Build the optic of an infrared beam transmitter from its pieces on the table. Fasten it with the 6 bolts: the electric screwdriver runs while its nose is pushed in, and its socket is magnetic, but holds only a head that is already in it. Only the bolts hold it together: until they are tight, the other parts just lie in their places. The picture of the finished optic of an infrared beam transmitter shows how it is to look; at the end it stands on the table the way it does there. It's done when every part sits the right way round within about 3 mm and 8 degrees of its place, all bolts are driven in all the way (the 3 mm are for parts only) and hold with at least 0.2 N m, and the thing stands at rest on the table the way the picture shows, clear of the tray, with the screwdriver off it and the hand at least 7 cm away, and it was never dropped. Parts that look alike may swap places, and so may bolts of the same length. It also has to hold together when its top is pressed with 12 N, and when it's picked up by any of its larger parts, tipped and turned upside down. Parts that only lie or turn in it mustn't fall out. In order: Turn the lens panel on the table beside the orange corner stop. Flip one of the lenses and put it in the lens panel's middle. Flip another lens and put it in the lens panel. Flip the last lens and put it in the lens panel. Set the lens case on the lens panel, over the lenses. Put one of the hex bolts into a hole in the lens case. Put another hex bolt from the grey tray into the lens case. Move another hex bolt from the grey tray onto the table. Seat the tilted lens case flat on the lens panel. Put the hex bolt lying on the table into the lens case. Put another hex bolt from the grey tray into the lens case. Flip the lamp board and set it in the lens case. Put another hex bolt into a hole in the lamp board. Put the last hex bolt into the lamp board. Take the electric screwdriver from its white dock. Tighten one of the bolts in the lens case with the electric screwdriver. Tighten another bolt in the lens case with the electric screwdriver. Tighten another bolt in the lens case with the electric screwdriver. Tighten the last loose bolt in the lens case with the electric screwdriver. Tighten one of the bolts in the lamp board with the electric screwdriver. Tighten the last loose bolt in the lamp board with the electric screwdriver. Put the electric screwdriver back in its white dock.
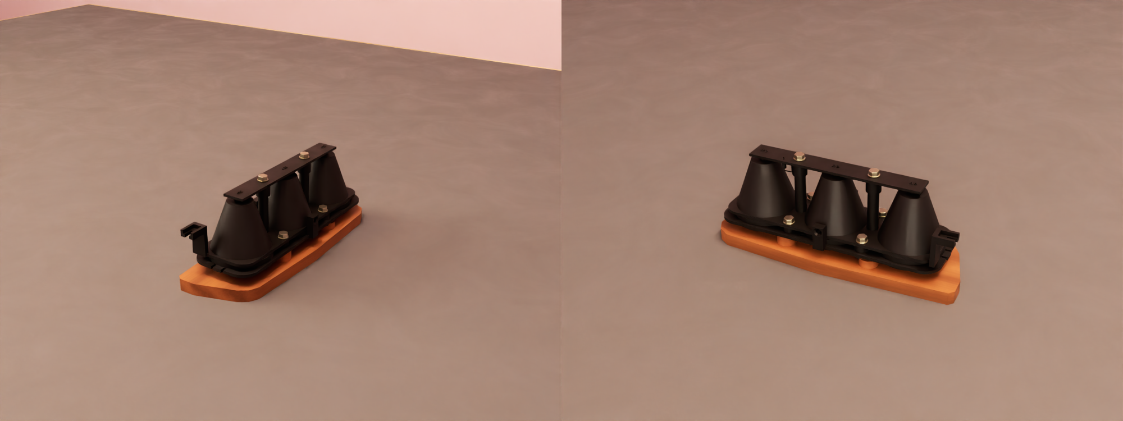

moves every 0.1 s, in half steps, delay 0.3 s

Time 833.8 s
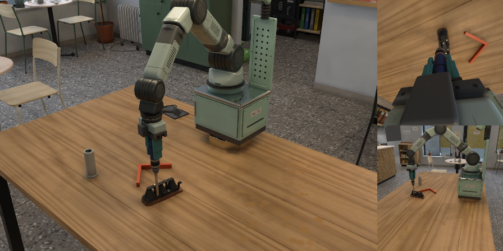C527 R468676542501600500441501581031e498568600

R500504500
R500502498
R500504498
R500506498
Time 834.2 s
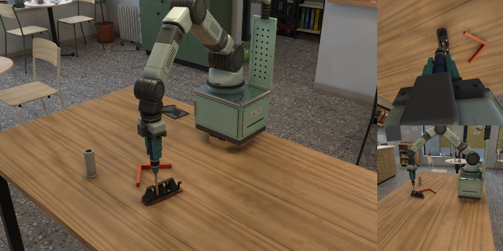C527 R467676543501600500441501581031e497568600

R500508500
R500508500
hold
R502506500500500502500
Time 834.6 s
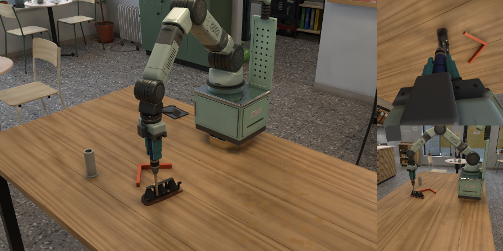C527 R467677543501600500441500581031e498568600

hold
hold
hold
hold
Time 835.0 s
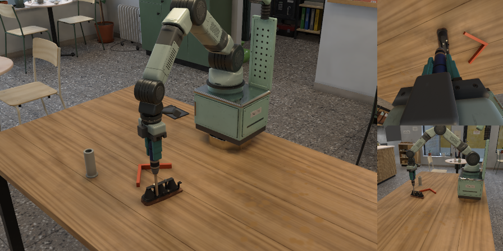C527 R467677543501600500441500581031e498568599

hold
hold
hold
hold
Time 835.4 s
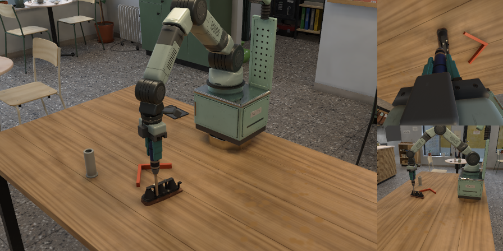C527 R468677543500600500441500581031e498568599

hold
hold
R500506500
R500508500
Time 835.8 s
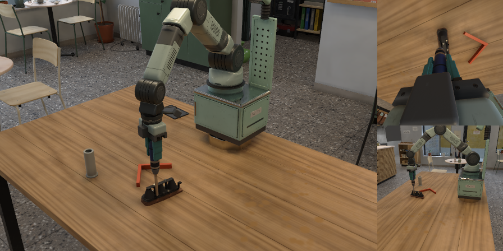C527 R467677543500600500441500581031e498568599

R500512500
R500514502
R500514502
R500516502
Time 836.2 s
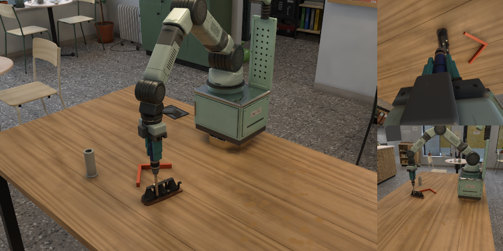C527 R467677543500600500441500581031e498568599

hold
hold
R502518502
hold
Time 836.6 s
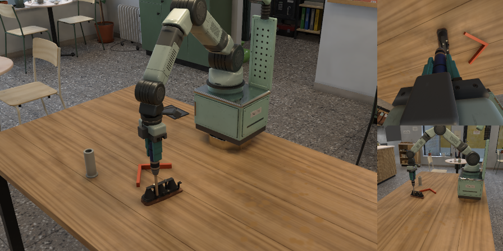C527 R467678543501600500441500581031e498569599

hold
hold
hold
hold
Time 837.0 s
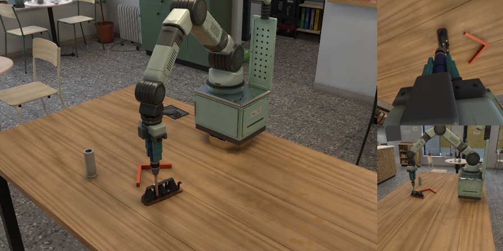C527 R467678543500600500441500581031e498569599

hold
hold
hold
hold
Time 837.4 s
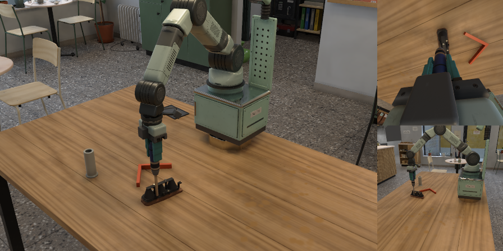C527 R467678543500600500441500581031e498569599

hold
hold
hold
hold
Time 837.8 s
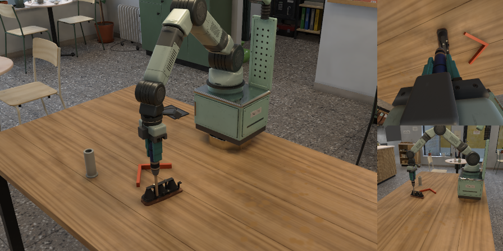C527 R467678543500600500441500581031e498569599

hold
hold
hold
hold
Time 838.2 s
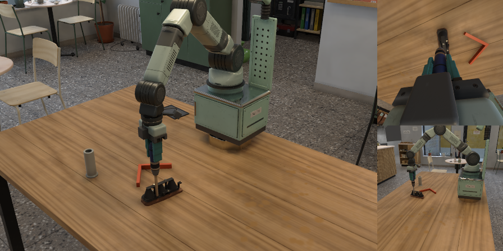C527 R467678543500600500441500581031e498569599

hold
hold
hold
hold
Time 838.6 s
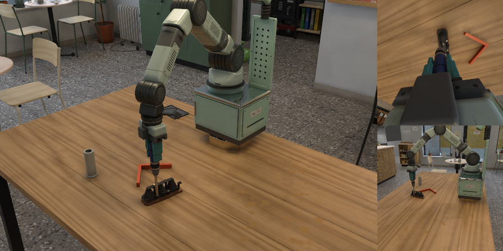C527 R467678543500600500441500581031e498569599

hold
hold
hold
hold
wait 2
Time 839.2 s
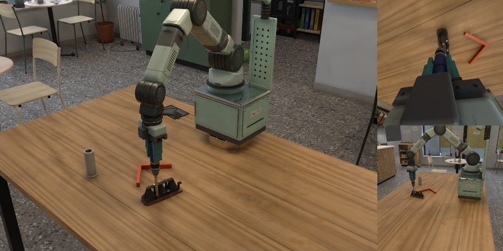C527 R467678543500600500441500581031e498569599

hold
hold
hold
hold
hold
